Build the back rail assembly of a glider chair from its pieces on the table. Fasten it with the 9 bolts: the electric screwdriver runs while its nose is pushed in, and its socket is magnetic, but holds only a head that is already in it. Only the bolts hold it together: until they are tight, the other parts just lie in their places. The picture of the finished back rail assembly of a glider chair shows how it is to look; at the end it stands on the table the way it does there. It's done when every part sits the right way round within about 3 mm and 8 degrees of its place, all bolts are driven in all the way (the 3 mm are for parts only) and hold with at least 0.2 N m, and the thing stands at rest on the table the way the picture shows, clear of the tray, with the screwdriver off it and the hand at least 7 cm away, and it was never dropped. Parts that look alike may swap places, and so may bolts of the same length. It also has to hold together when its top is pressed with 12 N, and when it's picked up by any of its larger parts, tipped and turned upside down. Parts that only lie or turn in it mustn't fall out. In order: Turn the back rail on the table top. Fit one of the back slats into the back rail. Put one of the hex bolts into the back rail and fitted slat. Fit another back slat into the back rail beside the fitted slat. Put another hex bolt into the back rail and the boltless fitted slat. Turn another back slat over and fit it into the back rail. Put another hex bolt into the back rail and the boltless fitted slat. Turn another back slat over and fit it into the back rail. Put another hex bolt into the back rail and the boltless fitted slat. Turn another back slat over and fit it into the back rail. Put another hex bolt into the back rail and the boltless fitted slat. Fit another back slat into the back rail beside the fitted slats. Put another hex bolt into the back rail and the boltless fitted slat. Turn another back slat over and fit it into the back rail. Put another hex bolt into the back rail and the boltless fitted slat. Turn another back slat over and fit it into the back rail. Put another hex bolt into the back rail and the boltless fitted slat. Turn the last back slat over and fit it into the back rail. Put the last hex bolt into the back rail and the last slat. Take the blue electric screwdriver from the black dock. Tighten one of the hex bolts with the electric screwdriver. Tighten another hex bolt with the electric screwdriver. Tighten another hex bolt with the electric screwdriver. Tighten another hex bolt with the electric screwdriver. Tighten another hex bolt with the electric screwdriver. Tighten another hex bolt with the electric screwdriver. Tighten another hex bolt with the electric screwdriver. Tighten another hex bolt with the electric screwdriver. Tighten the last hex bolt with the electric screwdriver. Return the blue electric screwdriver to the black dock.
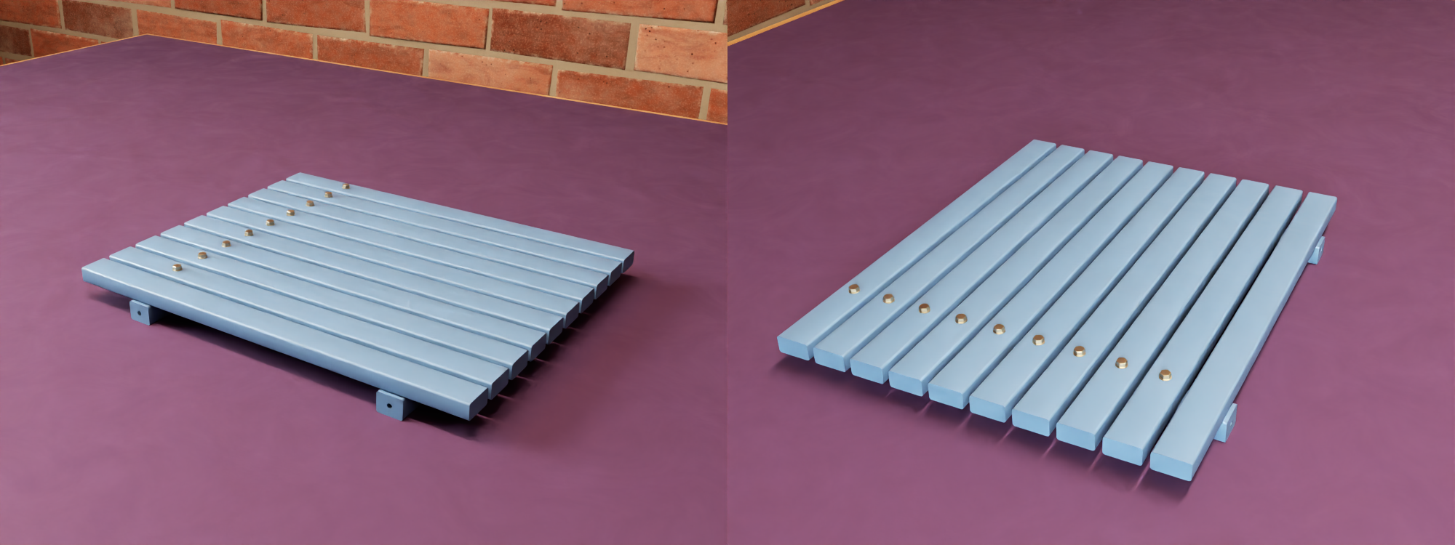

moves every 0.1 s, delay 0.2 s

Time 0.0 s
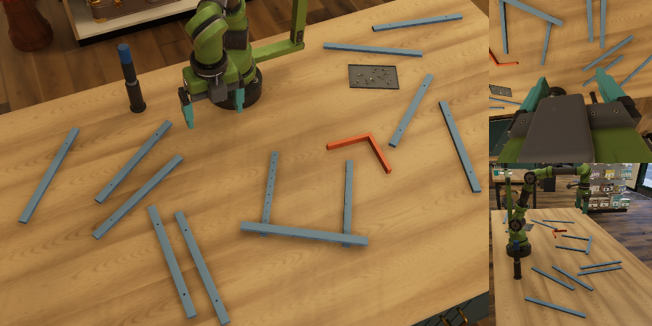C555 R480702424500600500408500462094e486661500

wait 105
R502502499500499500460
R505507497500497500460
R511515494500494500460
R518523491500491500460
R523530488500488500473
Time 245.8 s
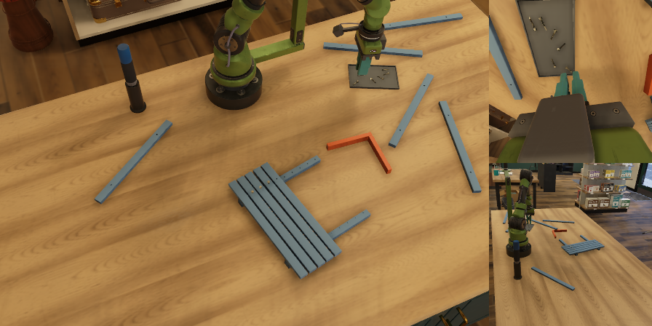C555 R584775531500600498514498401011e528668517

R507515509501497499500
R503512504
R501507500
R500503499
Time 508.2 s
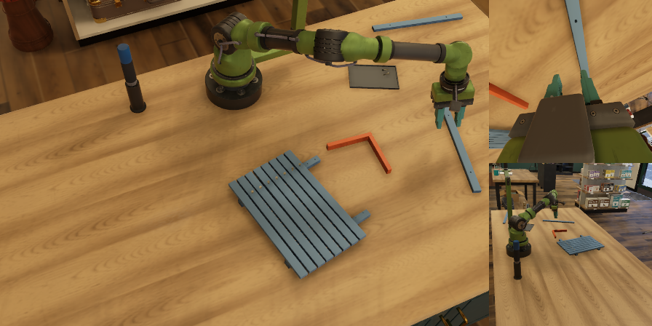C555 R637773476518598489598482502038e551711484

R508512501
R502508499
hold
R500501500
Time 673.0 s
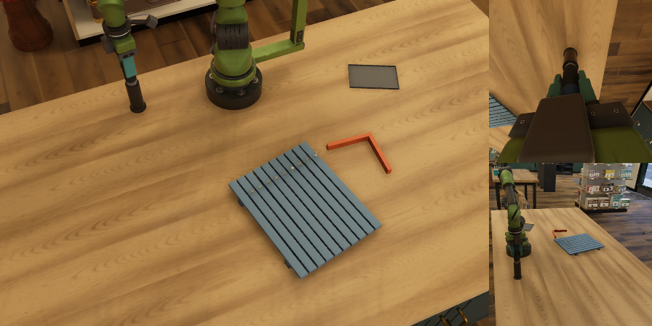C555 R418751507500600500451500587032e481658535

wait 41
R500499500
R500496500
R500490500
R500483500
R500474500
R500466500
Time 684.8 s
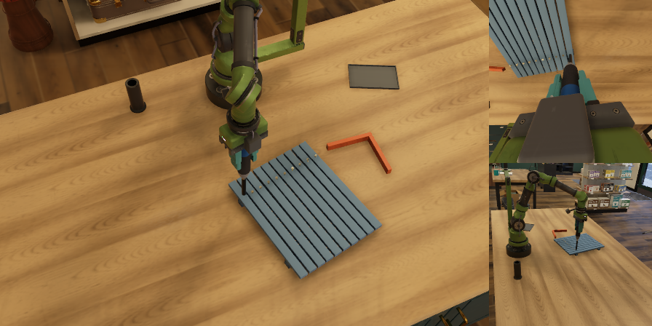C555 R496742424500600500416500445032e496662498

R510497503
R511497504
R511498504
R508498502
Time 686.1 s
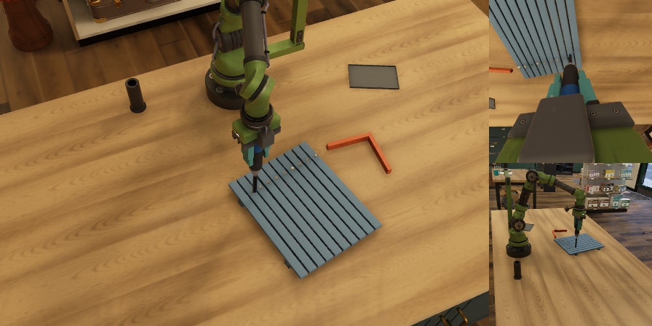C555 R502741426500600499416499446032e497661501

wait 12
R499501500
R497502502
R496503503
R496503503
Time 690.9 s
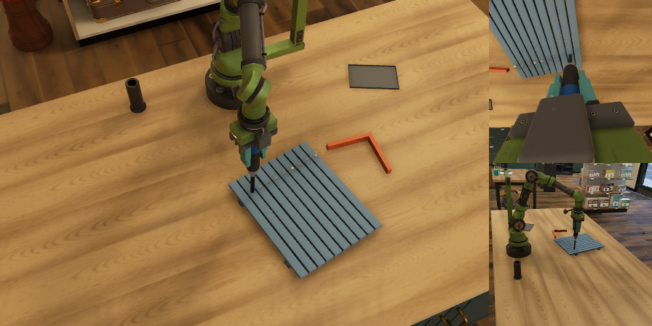C555 R501745428500600499416500446032e496661501

R500503500
hold
R500503500
R500504500
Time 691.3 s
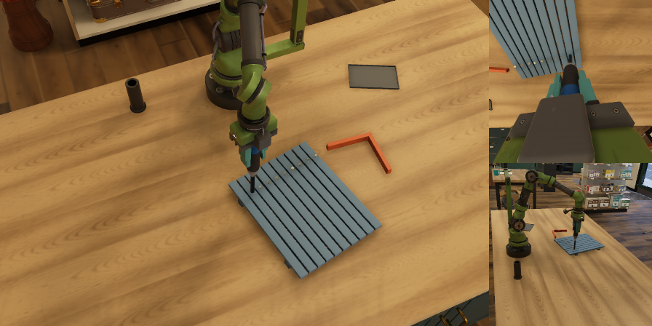C555 R501745428500600499416500446032e496661501

hold
hold
hold
hold
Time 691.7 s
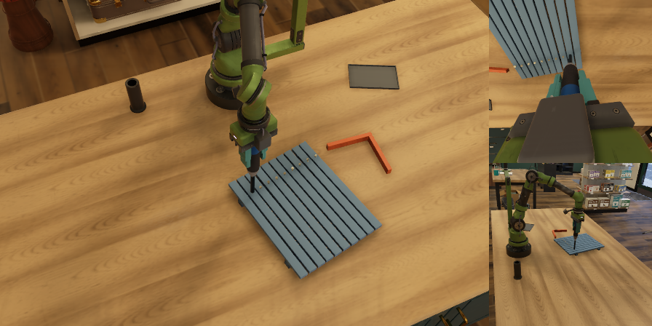C555 R501745428500600499416500446032e496661501

hold
hold
hold
hold
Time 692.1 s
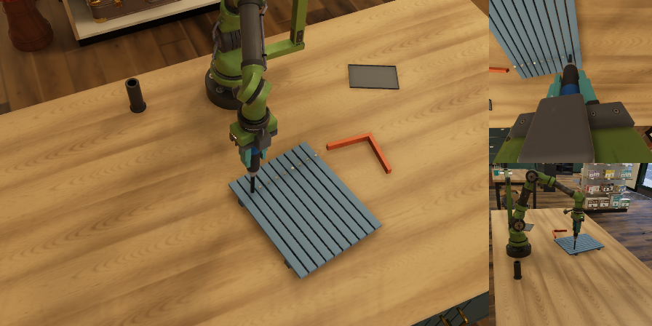C555 R501745428500600499416500446032e496661501

R500503500
R500504500
hold
R500503500
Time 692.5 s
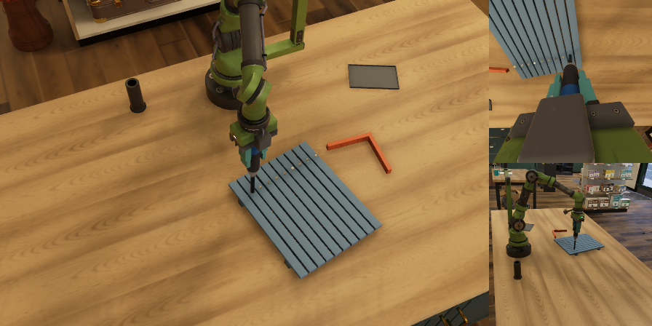C555 R501746428500600499416500446032e496661501

hold
hold
hold
hold
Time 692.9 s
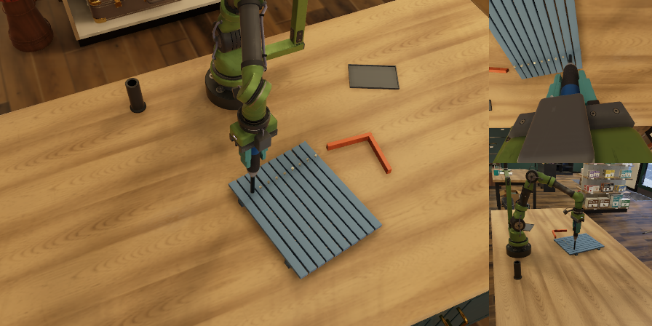C555 R501746428500600499416500446032e496661501

R500503500
R500504500
hold
hold
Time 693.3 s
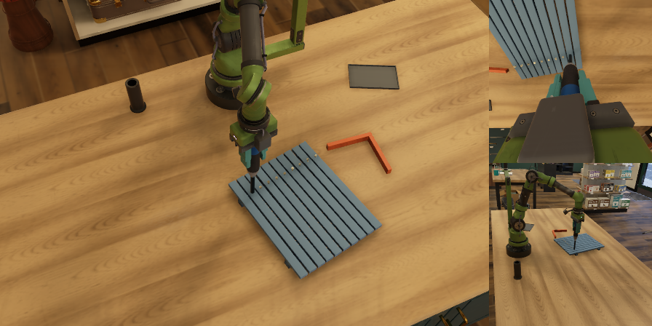C555 R501746428500600499416500446032e496661501

hold
hold
hold
hold
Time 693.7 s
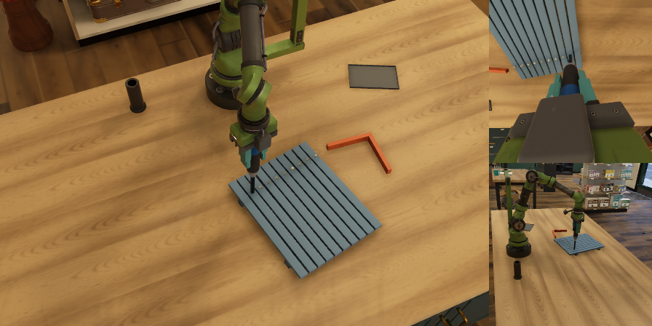C555 R501746428500600499416500446032e496661501

hold
R500504500
hold
hold
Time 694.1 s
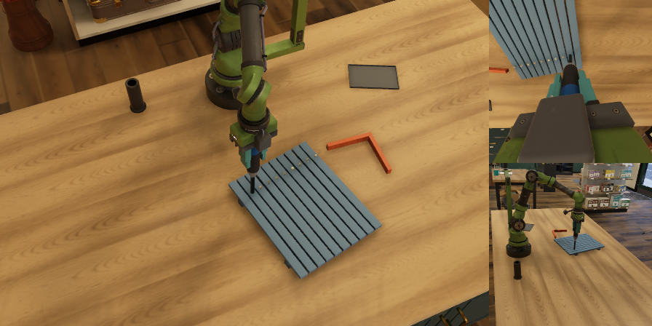C555 R501746428500600499416500446032e496661501

hold
hold
hold
hold
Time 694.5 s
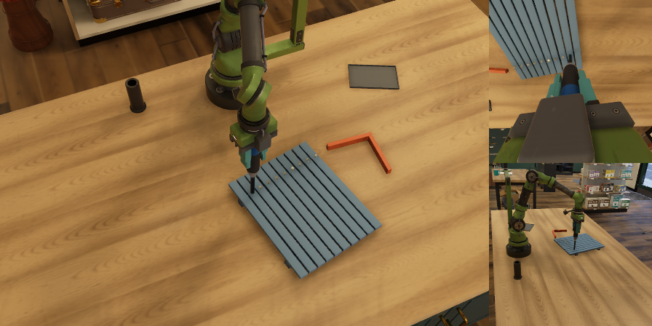C555 R501746428500600499416500446032e496661501

R500504500
hold
hold
hold
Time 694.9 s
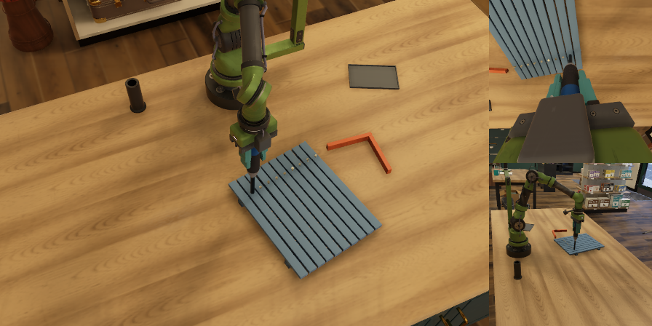C555 R501747428500600499416500446032e496661501

hold
hold
hold
hold
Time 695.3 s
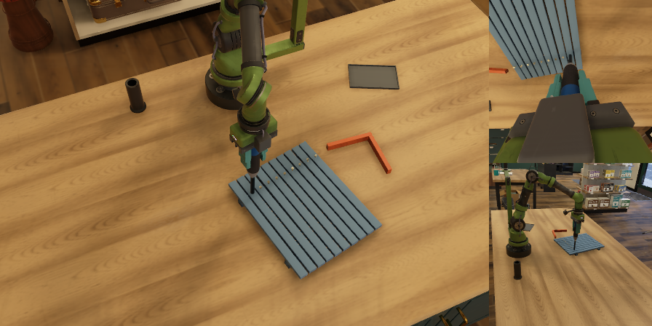C555 R501747428500600499416500446032e496661501

R500504500
hold
R500503500
hold
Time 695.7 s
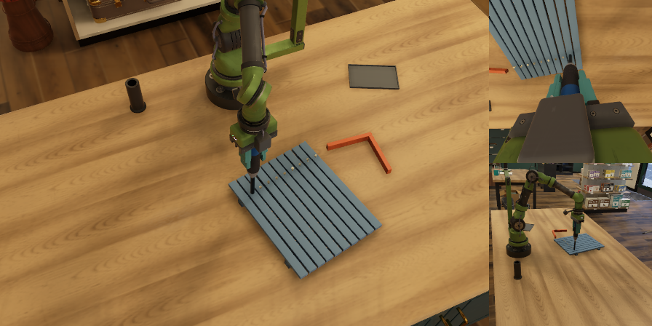C555 R501747428500600499416499446032e497661501

hold
hold
R500504500
hold
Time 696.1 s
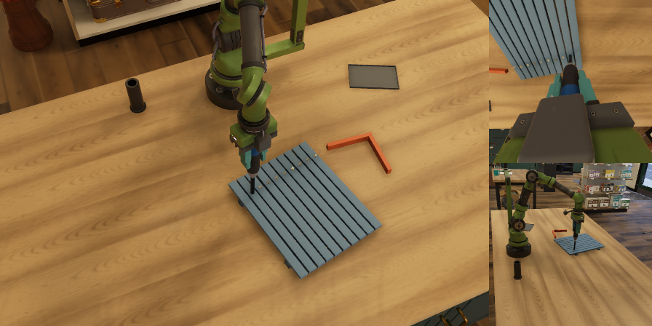C555 R501747428500600499416499446032e497661501

R500503500
hold
hold
hold
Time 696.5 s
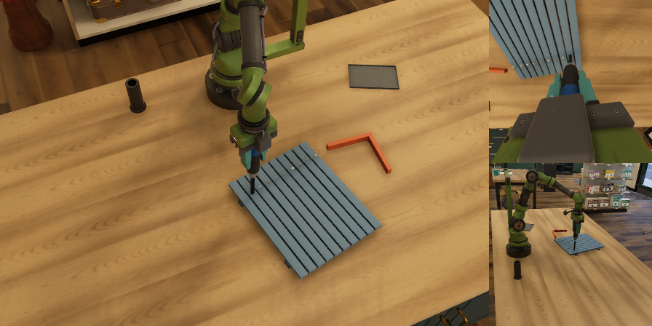C555 R501747428500600499416499445032e497661501

hold
hold
hold
Re489499498
hold
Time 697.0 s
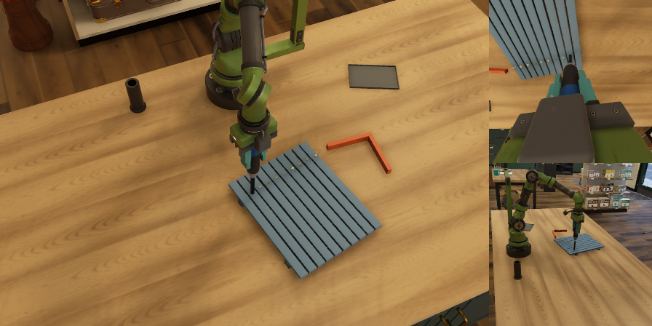C555 R501747428500600499416499446032e497661501

hold
hold
hold
hold
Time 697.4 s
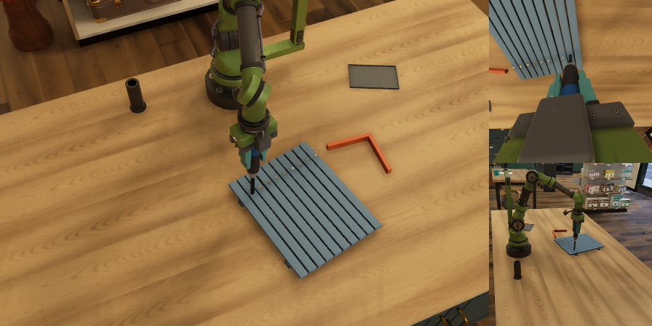C555 R501747428500600499416499446032e494661500

hold
hold
hold
hold
hold
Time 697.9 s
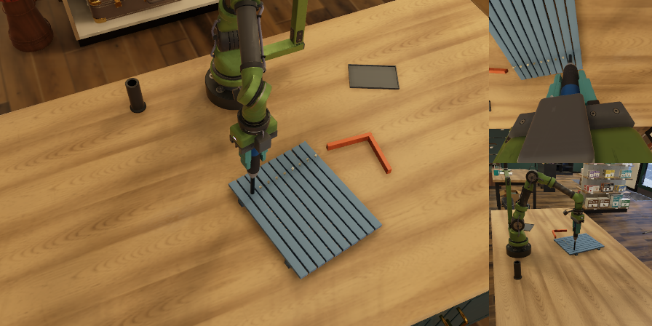C555 R501747428500600499416499446032e494661500

hold
hold
hold
hold
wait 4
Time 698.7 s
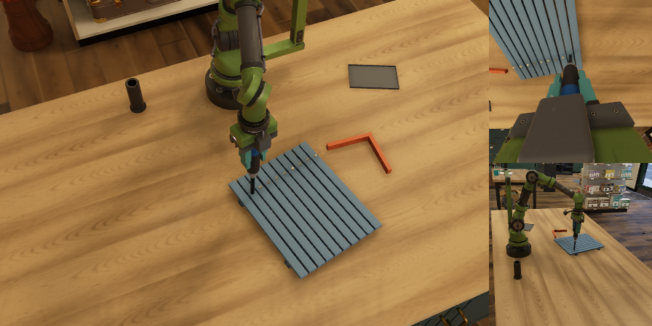C555 R501747428500600499416499446032e494661500

hold
hold
hold
hold
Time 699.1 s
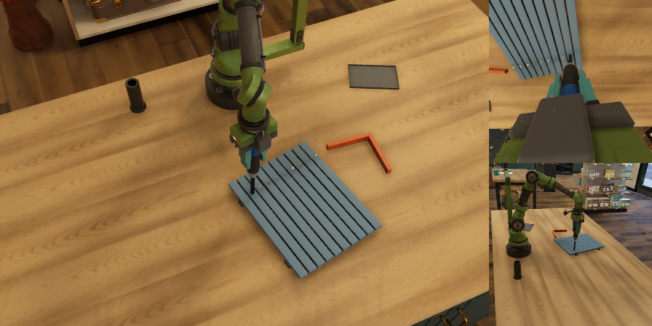C555 R501747428500600499416499446032e494661500

hold
hold
hold
hold
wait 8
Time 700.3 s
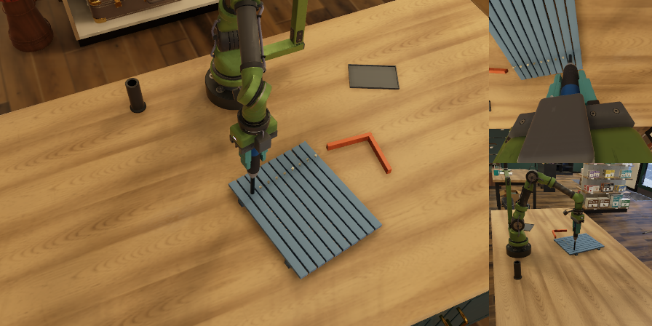C555 R501747428500600499416499446032e494661500

R500501500
R500498500
R501494500
R501490500
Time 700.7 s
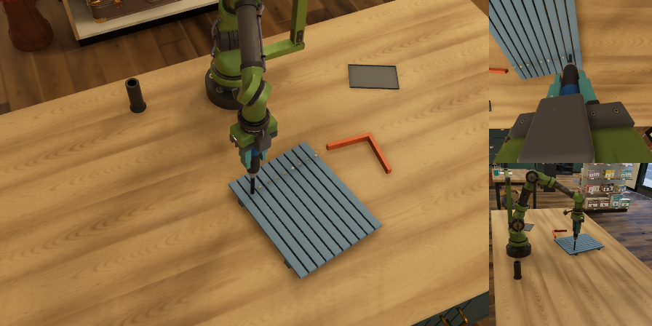C555 R501746428500600499416499446032e494661501

R505487501
R508490503
R511492503
R513494503
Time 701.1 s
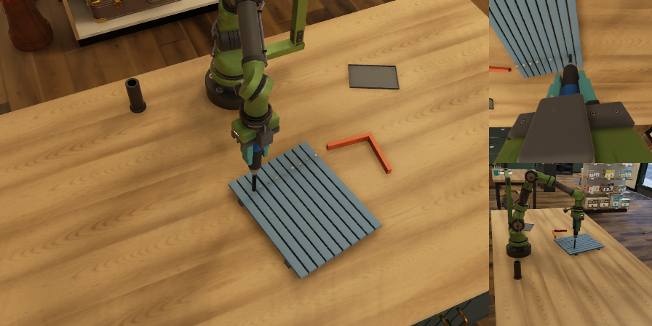C555 R503743429500600499416499446032e494660502

R511496502
R507498501
R504499501
hold
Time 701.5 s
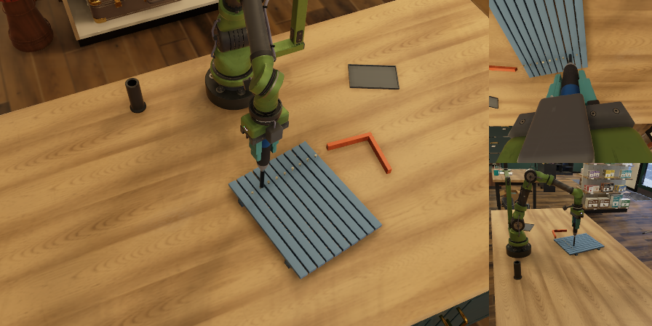C555 R507741429500600499416499446032e494660503

R500499500
hold
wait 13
R499501501
R497502503
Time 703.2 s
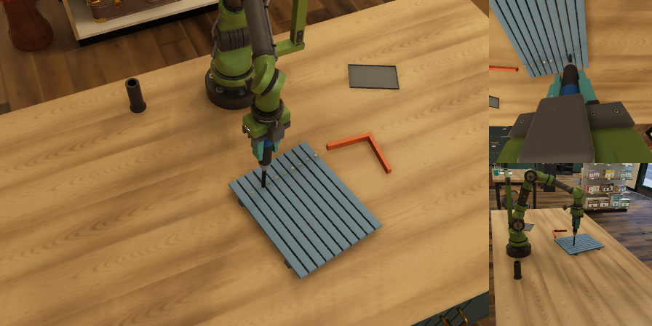C555 R508741430500600499416499446032e494660503

R496503504
R496503503
R497502502
R499501502
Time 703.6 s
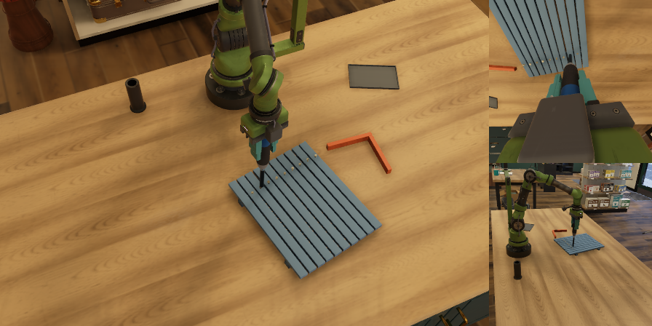C555 R506743431500600499416499446032e494660504

R500500501
hold
hold
R500499500
hold
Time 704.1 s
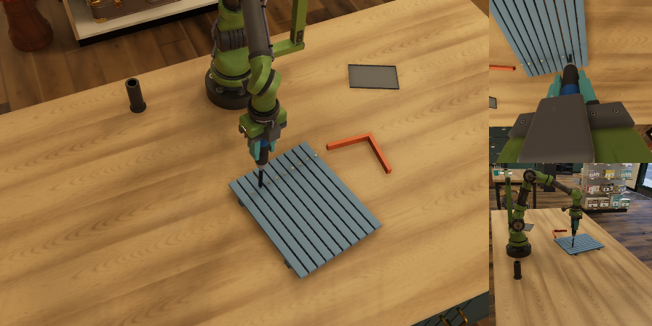C555 R506743431500600499416499446032e494660504

hold
R501499500
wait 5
R500500500
R500502500
R500502500
R500502500
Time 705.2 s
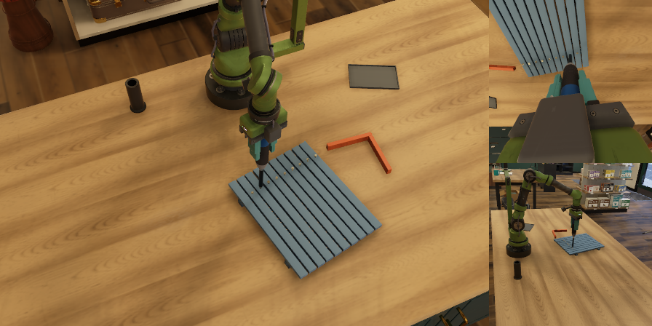C555 R506743431500600499416499446032e494660504

hold
R500501500
R500502500
R500503500
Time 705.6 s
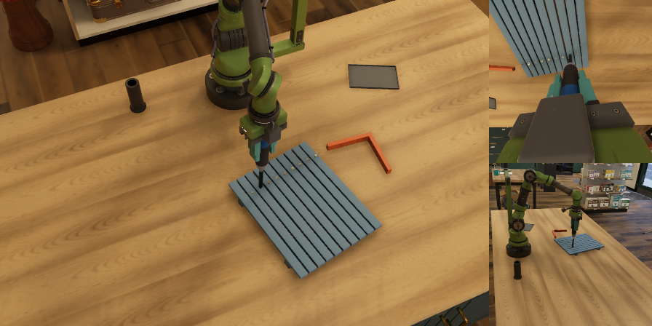C555 R506744431500600499416499446032e494660504

hold
R500503500
hold
hold
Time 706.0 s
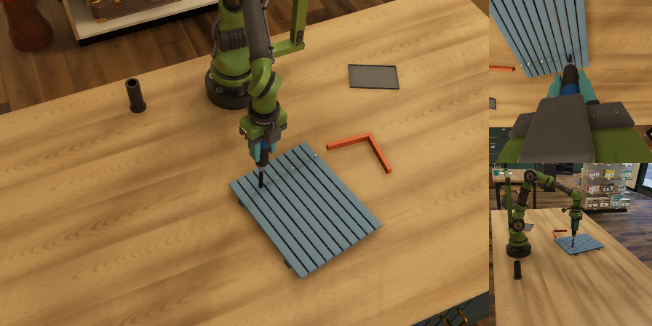C555 R506745431500600499416499446032e494660504

R500503501
hold
R500503500
hold
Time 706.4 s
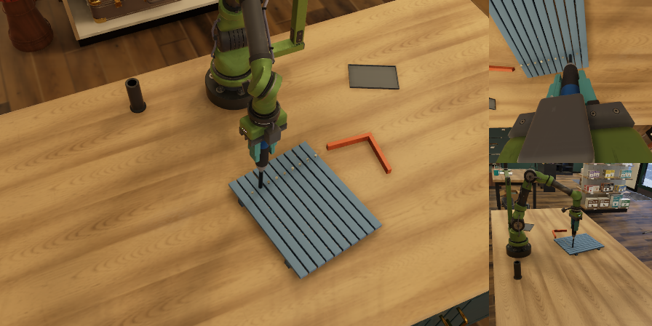C555 R506745431500600499416500446032e494660504

hold
R500503500
hold
hold
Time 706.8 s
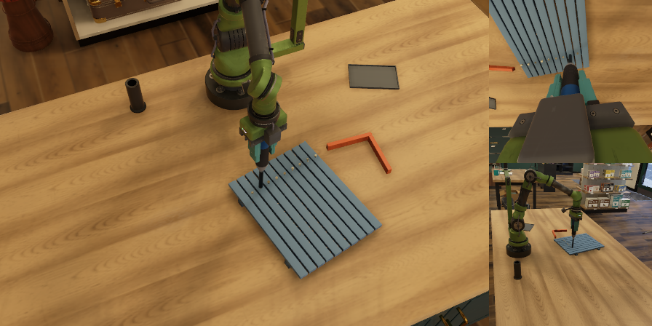C555 R506745431500600500416500446032e494660503

hold
R500503500
hold
hold
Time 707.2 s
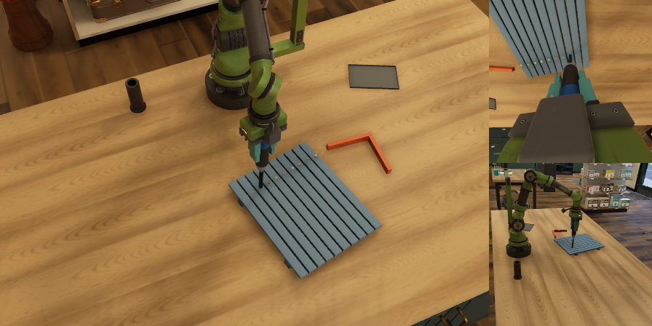C555 R506745431500600499416500446032e494660503

hold
R500503499
hold
R500503500
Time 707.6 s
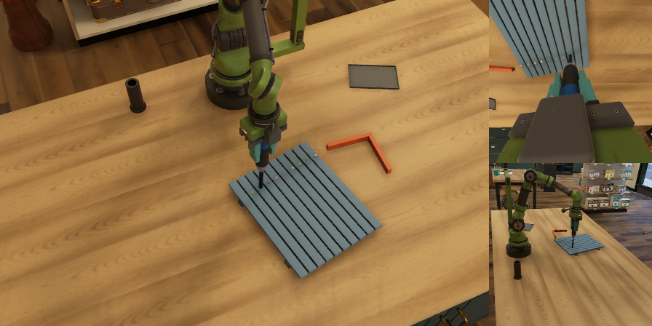C555 R506746431500600499416499446032e494660503

hold
hold
hold
R500503500
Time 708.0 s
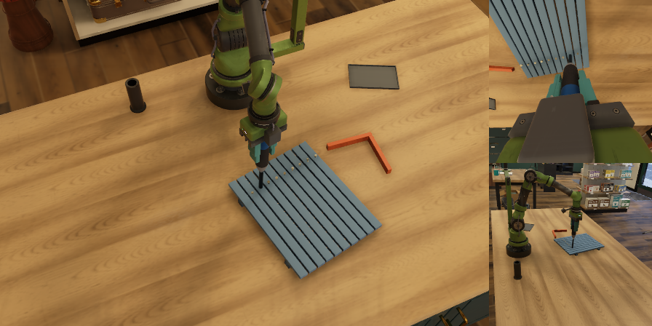C555 R506746431500600499416499446032e494660503

hold
hold
R500503499
hold
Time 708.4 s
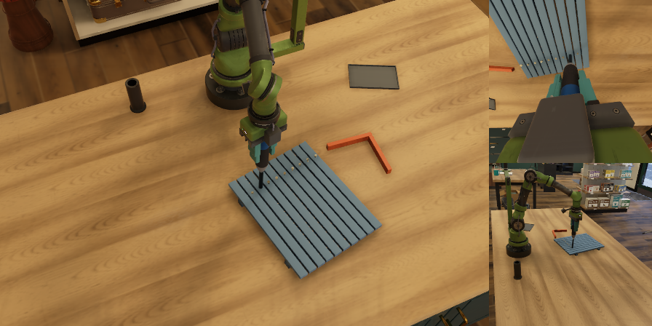C555 R506746431500600499416499446032e494660503

R500503500
hold
hold
hold
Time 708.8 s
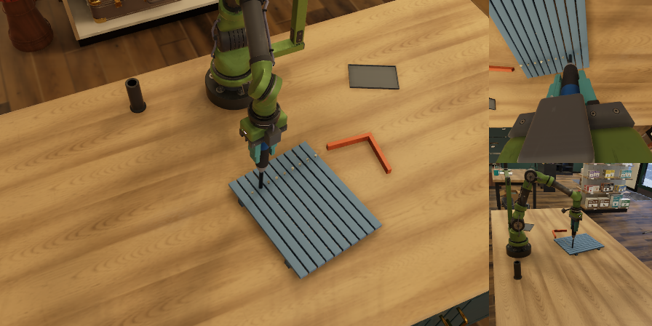C555 R506746431500600499416500446032e494660503

hold
R500503500
hold
hold
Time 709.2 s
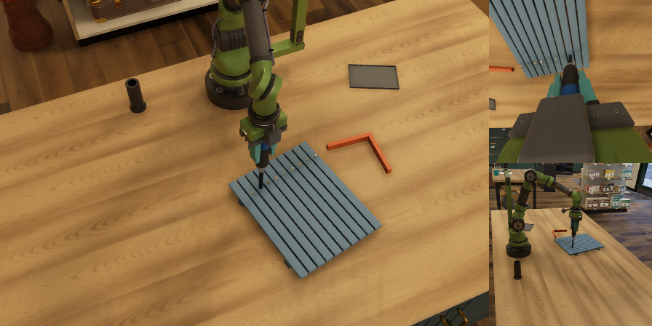C555 R506746431500600499416499446032e494660503

R500503500
hold
hold
R500503499
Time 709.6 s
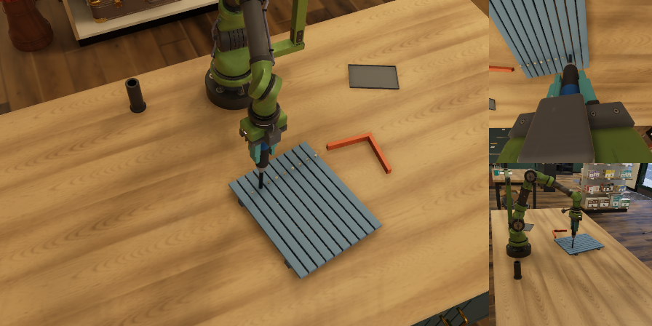C555 R506746431500600499416499446032e494660503

hold
R500503500
hold
hold
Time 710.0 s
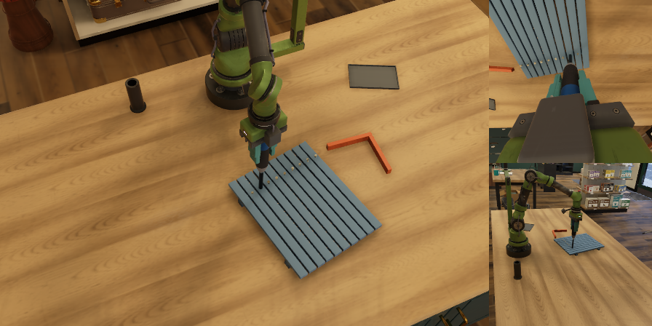C555 R506746431500600500416500446032e494660503

hold
R500503500
hold
hold
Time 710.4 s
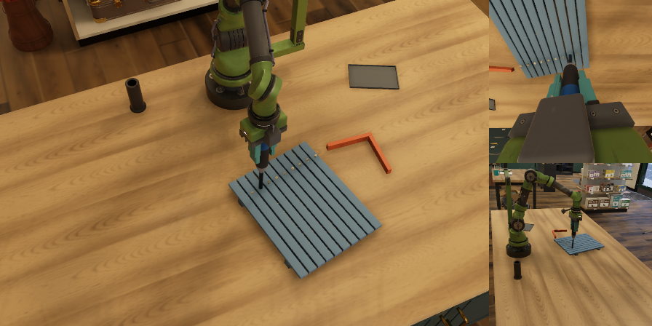C555 R506746431500600499416499446032e494660503

hold
R500503500
hold
hold
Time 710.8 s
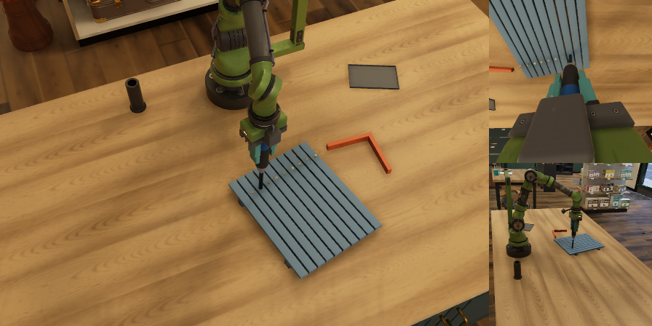C555 R506747431500600499416499446032e494660503

hold
R500503500
hold
hold
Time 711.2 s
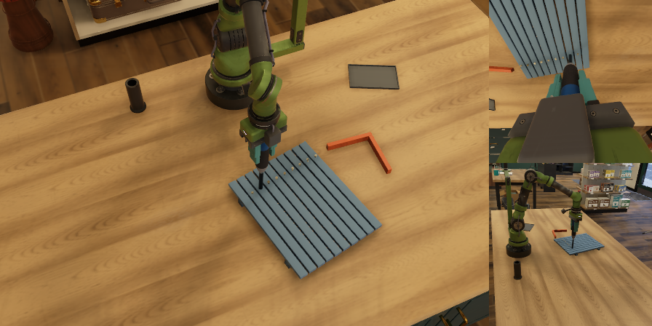C555 R506747431500600499416499446032e494660503

hold
R500503500
hold
hold
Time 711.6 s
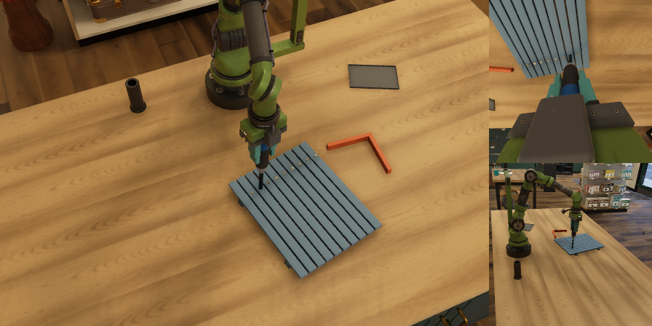C555 R506747431500600499416499445032e494660503

hold
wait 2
R500502500
R500500500
R500497500
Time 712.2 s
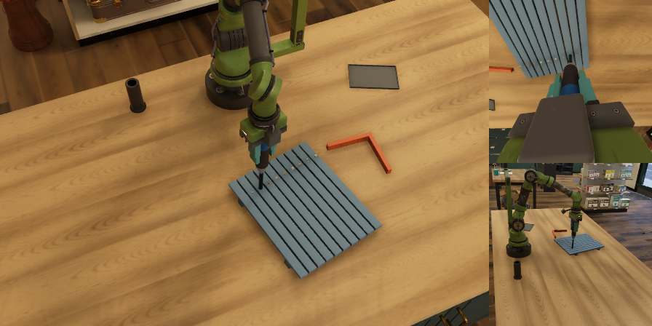C555 R506747431500600499416499446032e494660503

R500492500
R502488500
R506487501
R509491503
